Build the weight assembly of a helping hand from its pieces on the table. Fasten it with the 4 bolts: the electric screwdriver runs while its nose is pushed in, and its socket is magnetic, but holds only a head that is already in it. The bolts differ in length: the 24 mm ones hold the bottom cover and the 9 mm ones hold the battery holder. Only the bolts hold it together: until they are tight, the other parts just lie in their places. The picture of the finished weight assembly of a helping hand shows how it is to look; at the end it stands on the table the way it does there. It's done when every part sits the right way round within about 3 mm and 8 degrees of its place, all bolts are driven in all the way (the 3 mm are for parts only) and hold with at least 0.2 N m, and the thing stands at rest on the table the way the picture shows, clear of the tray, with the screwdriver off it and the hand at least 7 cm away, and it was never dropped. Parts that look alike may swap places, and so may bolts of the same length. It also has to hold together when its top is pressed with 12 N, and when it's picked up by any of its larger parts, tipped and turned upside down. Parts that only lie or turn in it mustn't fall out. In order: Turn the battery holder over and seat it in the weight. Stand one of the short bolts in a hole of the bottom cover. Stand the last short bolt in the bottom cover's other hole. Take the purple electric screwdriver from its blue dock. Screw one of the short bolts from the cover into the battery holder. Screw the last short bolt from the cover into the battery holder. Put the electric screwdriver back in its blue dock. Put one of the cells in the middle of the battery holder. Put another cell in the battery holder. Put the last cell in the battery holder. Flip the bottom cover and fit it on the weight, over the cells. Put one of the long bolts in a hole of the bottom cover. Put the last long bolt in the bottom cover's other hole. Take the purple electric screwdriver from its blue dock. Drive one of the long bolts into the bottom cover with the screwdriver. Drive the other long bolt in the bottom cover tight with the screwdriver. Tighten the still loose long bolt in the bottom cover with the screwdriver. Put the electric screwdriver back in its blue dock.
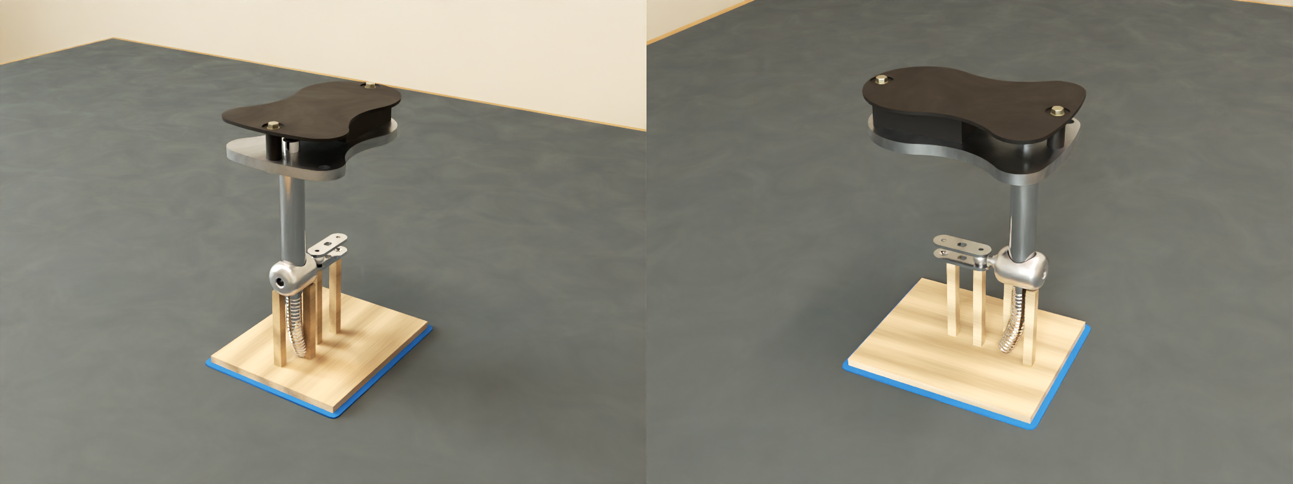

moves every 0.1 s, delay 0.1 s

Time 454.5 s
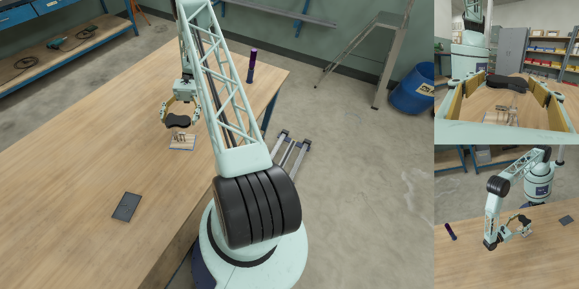C554 R452665405491501400400500509128e472559438

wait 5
R500499500
R500496500
R500492501
R500488503
R500485505
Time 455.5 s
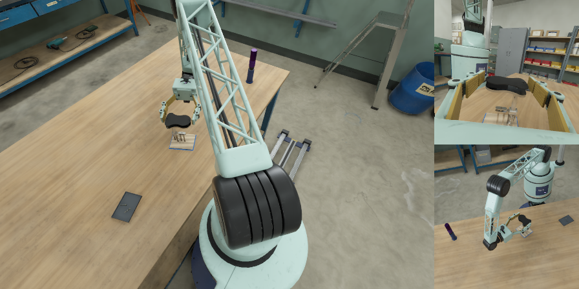C554 R452663405491501400400501509128e472557438

R501482506
R501483506
R501485506
R501489505
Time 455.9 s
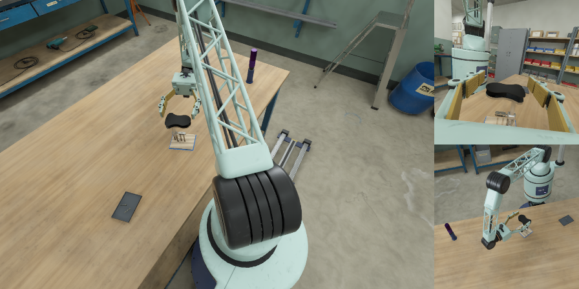C554 R453656407491502400400500509128e473552436

R501494502
R500498500
hold
hold
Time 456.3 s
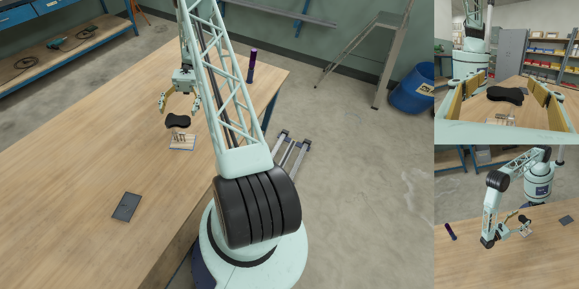C554 R453653409491501400400500509128e474549436

hold
hold
hold
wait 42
R498497497501497499500
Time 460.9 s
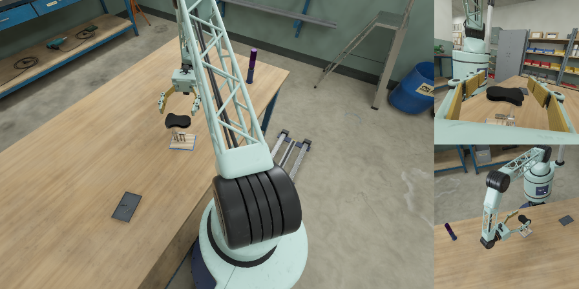C554 R453653409491501400400500509128e474550436

R496494493503494498460
R493491486506490497460
R492490480508487497460
R488493474510484497460
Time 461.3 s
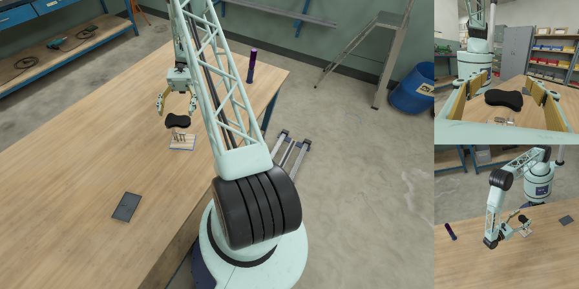C554 R451651406499505400400503502117e469545433

R486498471510482497460
R484503470511482498460
R484505470511482498460
R484506469511482499468
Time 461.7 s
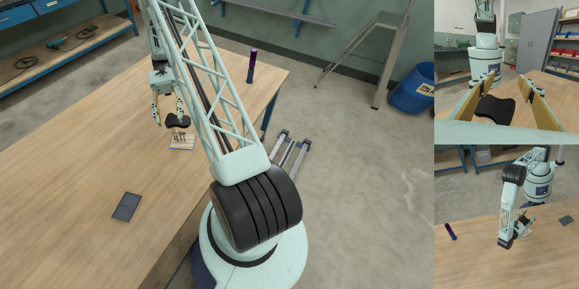C554 R445650393524519405403509477065e451533422

R484508469511482500500
R484509469510481502500
R484510470510481502500
R484510470510482503500
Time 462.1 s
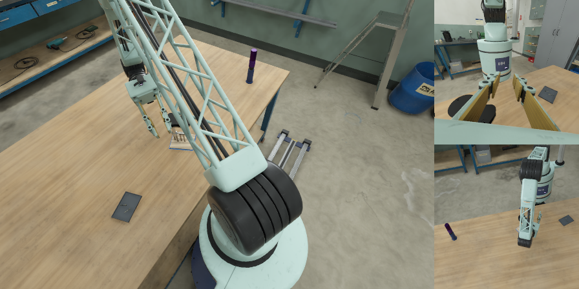C554 R439654380548531418412513454040e432524406

R485509470510482504500
R486510470510482505500
R484512471509481505500
R485512471508481506500
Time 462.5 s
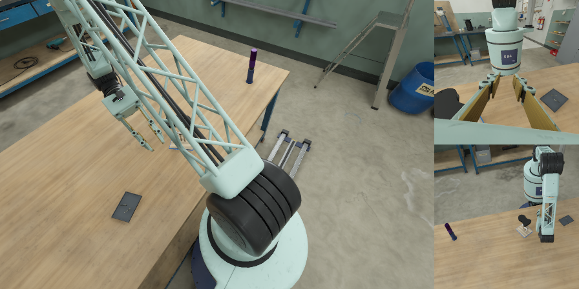C554 R432658367565543438426517434040e415516387

R484513470508481507500
R485512470507481508500
R484514471506480509500
R485514473505480509500
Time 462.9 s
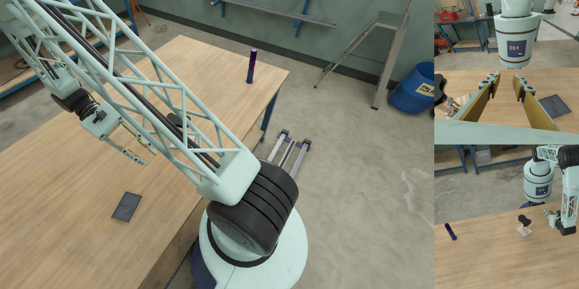C554 R426664355575554463446518418040e400510364

R486515472504479510500
R486515473503479511500
R485514472502479512500
R484515472501478512500
